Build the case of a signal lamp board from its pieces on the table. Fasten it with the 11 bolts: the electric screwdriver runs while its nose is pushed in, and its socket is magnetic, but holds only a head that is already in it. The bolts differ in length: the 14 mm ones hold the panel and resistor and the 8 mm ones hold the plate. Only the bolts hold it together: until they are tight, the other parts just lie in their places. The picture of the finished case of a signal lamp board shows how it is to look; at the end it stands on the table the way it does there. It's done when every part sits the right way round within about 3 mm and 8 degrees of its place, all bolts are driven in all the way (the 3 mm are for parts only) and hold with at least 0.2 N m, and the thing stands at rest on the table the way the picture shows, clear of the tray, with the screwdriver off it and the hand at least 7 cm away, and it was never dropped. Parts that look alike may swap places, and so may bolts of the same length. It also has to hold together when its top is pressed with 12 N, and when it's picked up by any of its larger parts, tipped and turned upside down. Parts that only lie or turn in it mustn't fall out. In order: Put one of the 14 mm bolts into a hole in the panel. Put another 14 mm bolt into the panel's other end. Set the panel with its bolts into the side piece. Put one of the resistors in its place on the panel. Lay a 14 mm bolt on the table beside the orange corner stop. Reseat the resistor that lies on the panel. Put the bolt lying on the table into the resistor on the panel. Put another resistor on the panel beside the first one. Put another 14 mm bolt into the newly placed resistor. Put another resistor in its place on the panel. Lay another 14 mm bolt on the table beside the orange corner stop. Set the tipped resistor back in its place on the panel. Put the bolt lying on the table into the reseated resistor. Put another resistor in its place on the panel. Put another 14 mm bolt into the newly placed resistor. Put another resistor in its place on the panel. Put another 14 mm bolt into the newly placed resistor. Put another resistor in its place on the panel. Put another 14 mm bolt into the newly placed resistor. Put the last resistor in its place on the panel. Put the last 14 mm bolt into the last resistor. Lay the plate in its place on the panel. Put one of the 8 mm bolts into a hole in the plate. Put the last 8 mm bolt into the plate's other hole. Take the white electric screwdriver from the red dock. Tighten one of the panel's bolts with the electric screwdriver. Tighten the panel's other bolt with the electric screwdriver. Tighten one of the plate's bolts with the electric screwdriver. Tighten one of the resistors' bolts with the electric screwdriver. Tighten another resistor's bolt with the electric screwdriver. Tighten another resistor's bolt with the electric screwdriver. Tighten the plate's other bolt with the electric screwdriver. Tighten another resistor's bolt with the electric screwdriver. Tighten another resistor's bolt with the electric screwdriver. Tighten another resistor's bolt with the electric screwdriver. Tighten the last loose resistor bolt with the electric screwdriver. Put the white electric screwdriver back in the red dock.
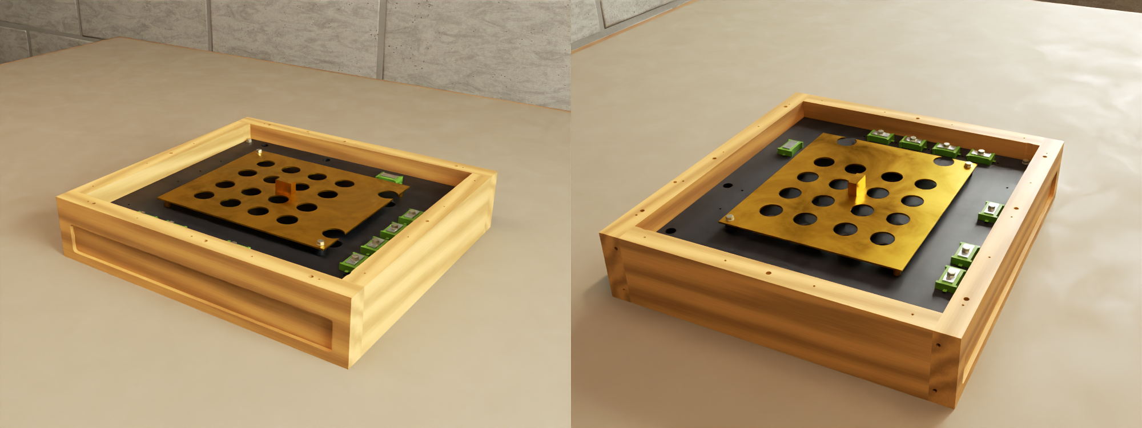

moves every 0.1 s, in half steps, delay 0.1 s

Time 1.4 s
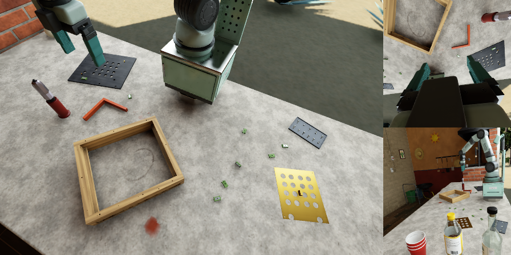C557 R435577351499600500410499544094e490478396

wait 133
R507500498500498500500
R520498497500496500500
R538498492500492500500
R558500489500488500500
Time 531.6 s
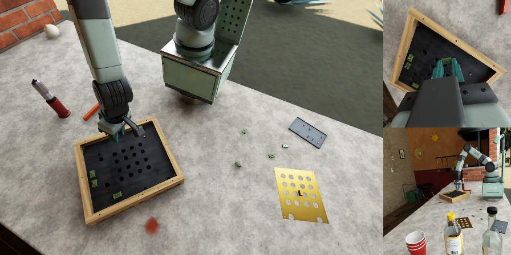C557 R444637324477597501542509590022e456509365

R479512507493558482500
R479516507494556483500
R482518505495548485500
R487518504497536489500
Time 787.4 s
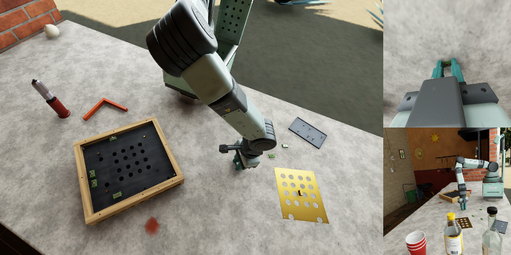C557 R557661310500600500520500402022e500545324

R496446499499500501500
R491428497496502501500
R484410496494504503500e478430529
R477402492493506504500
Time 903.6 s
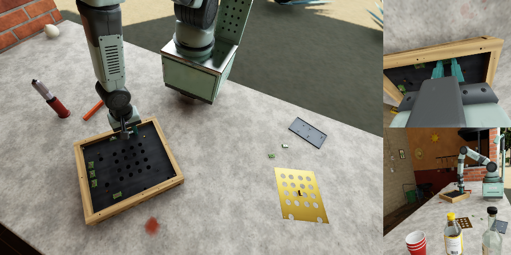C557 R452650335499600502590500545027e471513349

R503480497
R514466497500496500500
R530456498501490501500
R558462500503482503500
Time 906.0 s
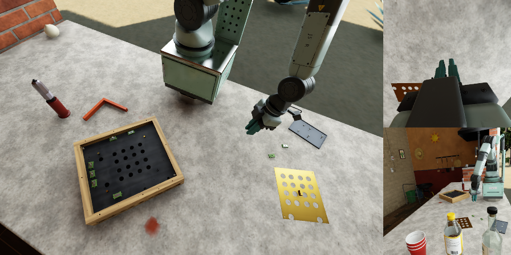C557 R568638335477597498493501600011e568508372

R605508507500472503500
R603510508499472504500
R606512508499472504500e539538523
R605512509499472504500
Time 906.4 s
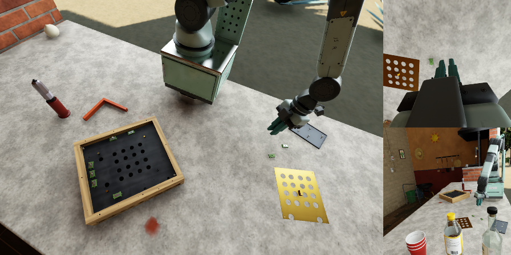C557 R591640337474596492472501596011e579516380

R608514509499474504500
R605516512499474504500
R605516515497474503500
R606518517497474503500
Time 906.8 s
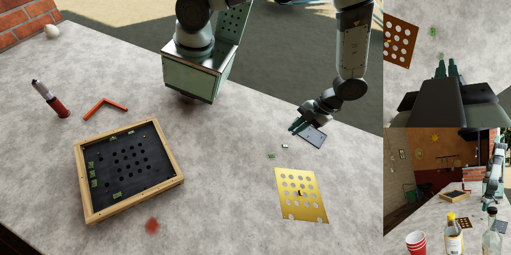C557 R615643339473595485453500588011e587526385

R602524518497474503500
R588530515499478501500
R574534513499482501500
R548530508499488501500
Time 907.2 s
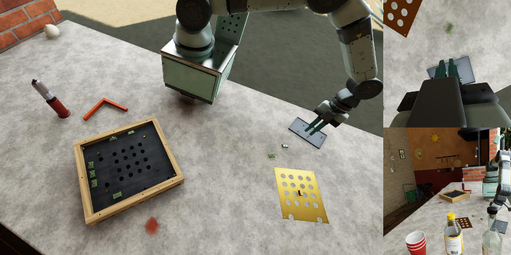C557 R636648343474594479438500579011e595542388

R527522507
R514514503500498500500
R507506501500498500500
R503502500
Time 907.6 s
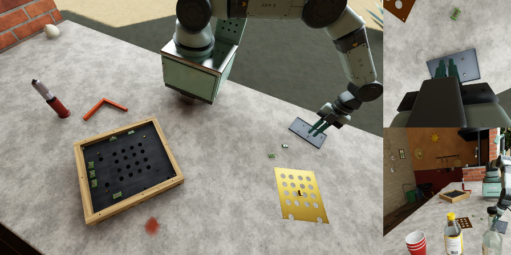C557 R641653344474594478435500576011e597551388

hold
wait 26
R500502500
R499504499
R499508499
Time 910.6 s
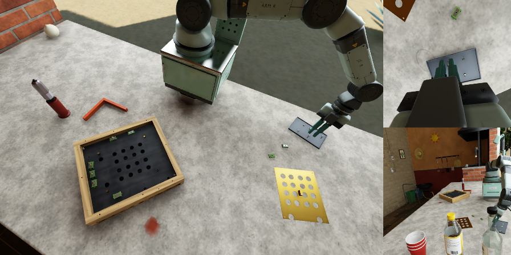C557 R642653344474594478434500575011e597552388

R500510500
R501510499
R501508499
R500508500
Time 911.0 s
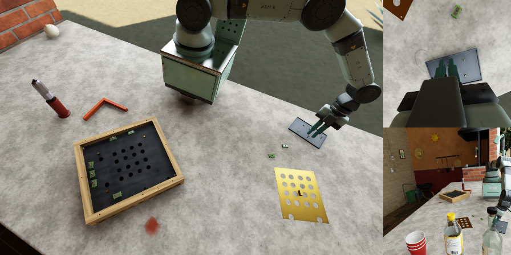C557 R642655344474594478434500576011e597553388

R499510501
R500510500
R500506500499502499500
R500504500
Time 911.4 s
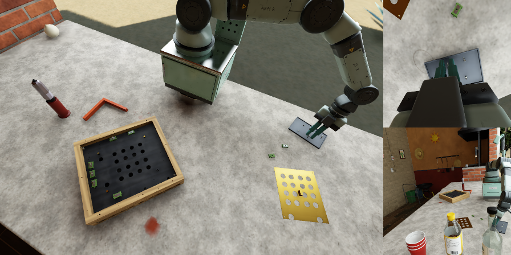C557 R641657344474594478434500575011e598555388

R500504500500500500500
R500506500
R500506500
R500504500
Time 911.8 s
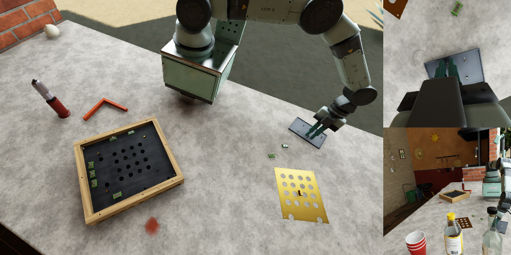C557 R641658344474594478435500576011e598556388

R500504500
R500504500
R500504500
R500504500
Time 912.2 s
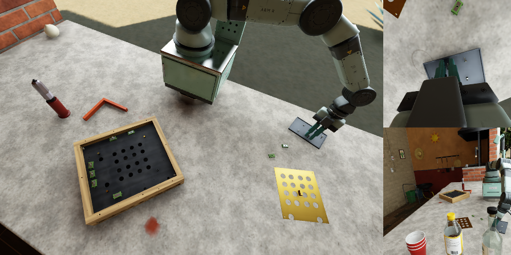C557 R642659344474594478435500576011e598556388

R500506500
R500506500
R500500500
hold
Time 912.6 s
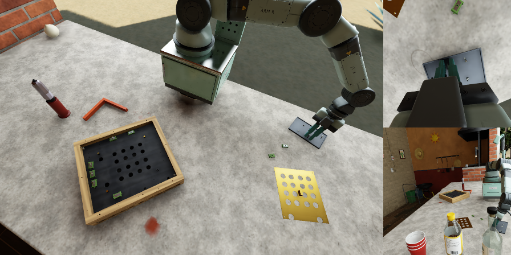C557 R642659344474594478435500576011e598557388

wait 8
R499502501500500500489
hold
hold
hold
hold
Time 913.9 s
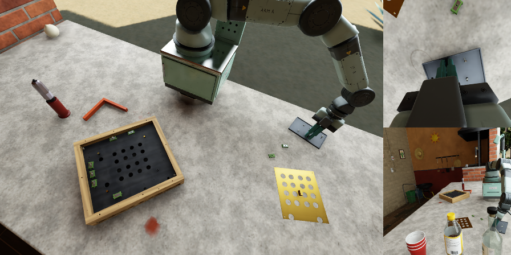C557 R641659344474594478435500576006e598557388

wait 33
R501500499
R500494500
R499486499500498500500
R501484499500486500500
R503488497501474499500
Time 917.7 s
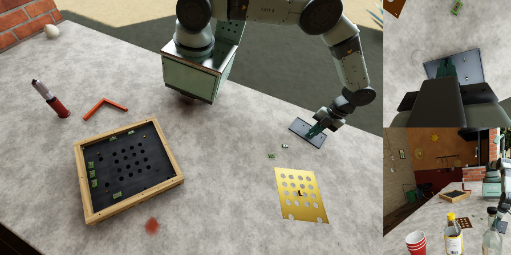C557 R641658344474594477434500576006e598555388

R501492496501464499500
R501498493500458500500
R501502496499464501500
R503502497499476501500
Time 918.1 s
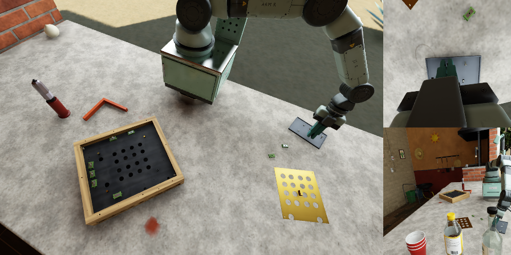C557 R642656343481594472417500556006e597550389

R501502499500488500500
R500502500500494500500
hold
hold
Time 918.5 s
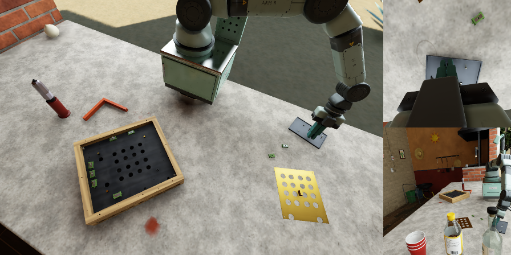C557 R642657343484594470411500546006e597548390

R499500499
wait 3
R500502500
R500506500
R500508500
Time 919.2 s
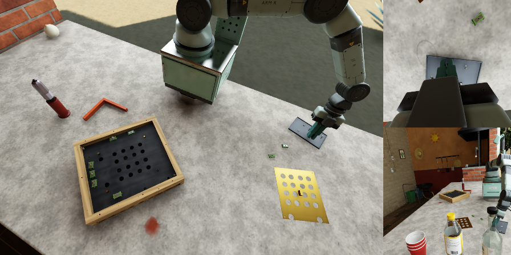C557 R642657342484594470411500546006e597548390

R500508500
R500506500
R500504500
R500504500
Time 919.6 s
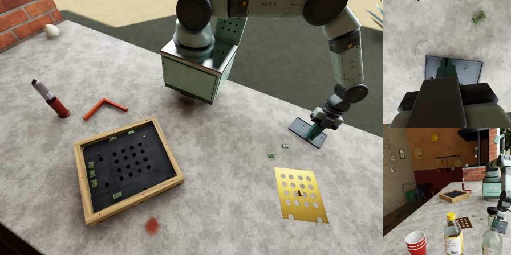C557 R642659342484594470411500546006e597550390

R501504499
R501504499
R500504500
R500500500
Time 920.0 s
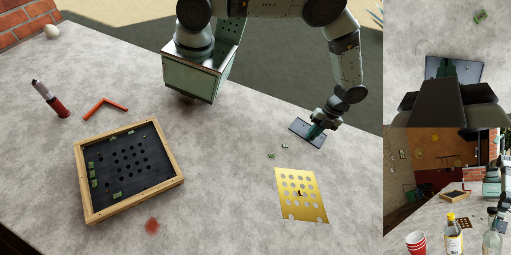C557 R642659342484594470411500546006e597551389

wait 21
R499500501500500500515
R499500501500500500505
hold
hold
hold
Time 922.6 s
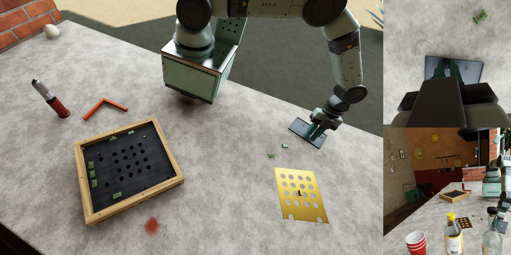C557 R642659342484594470411500546020e597550389

hold
R501498499
R500490500
R500480500
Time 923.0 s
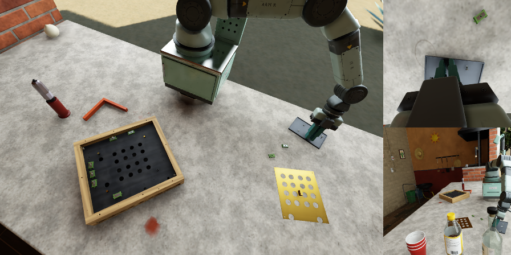C557 R642659342484594470411500546011e597550389

R503468500492498503500
R501462499485498507500e503484525
R500474503489498506500e500488508
Re496494487
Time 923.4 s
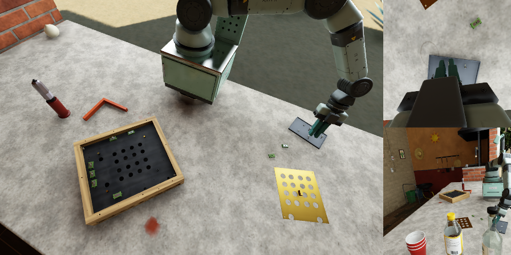C557 R642652342482591463411500545011e597547393

R500500500499500501500
R500500500493500504500e501508501
R500500500487498507500
R500500500489498506500
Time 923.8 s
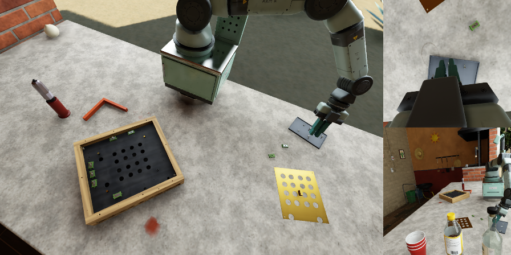C557 R642652342480589459410500544011e597547391

R500500500493500502500
Re500502497
R500500500499500501500
hold
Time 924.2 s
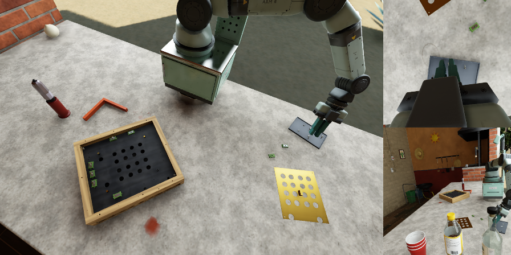C557 R642652342478587455410500544011e598548393

hold
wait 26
Re497498489
Re492496470
R500500500e489496462
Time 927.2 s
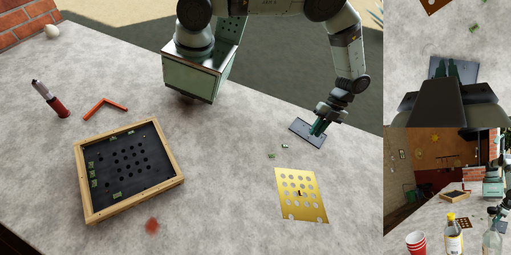C557 R642652342478587455410500544011e598548392

Re488498461
Re488500461
Re487502459
Re488506461
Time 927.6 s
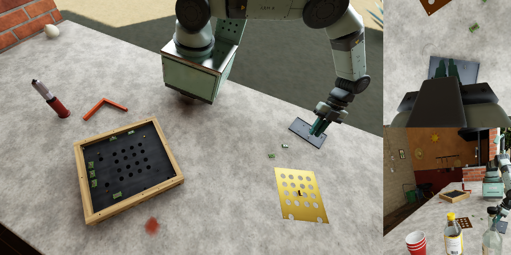C557 R642652342478587455410500544011e595548384

R500504500496500501500
R500506500490500504500
R500506503486500509500
R500504500485500507500
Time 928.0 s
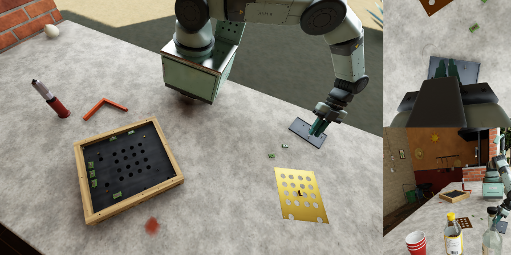C557 R642653343477585452410500544011e594550381

R500508503483500509500
R501506501482500507500
R500506500482500507500
R501506501483500509500
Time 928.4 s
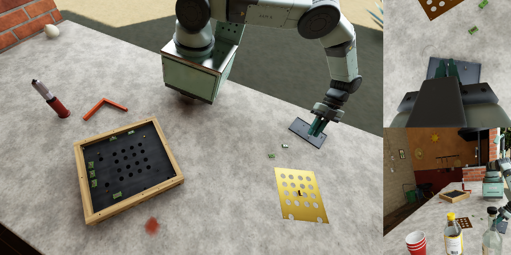C557 R642654343471576442410500544011e597556387

R499508501483500509500
R500506500485500507500
R500504500489500506500
R500506503492500506500
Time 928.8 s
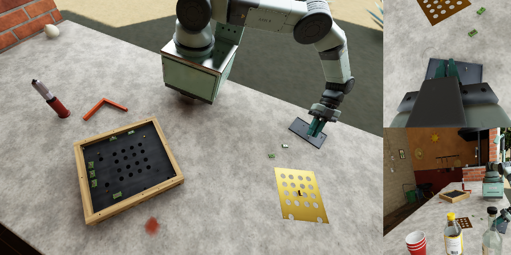C557 R642655343467567433410500544011e599564392

R500506500494500503500
R500504500496498501500
R500504500
R500506500
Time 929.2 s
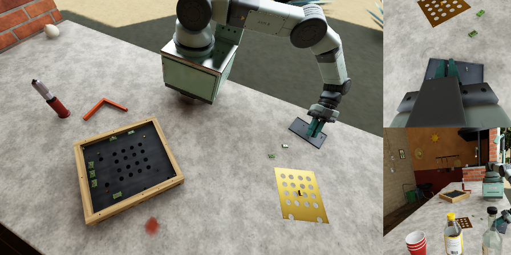C557 R642656343466562430410500544011e600568394

R500504500
R500504500
R500504500
R500506500
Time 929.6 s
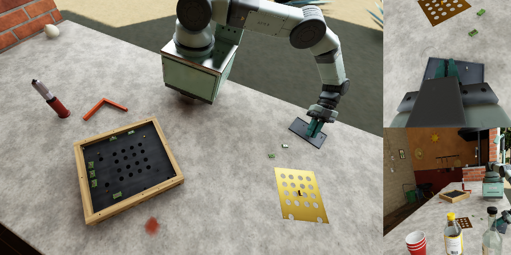C557 R642657343466562430410500544011e600569394

R500506500
R500504500
R500500500
hold
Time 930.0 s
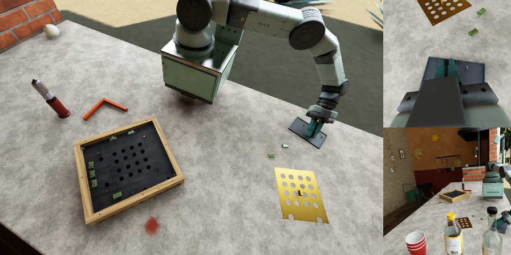C557 R642658343466562430410500544011e600570394

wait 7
R500500500500500500489
hold
hold
hold
hold
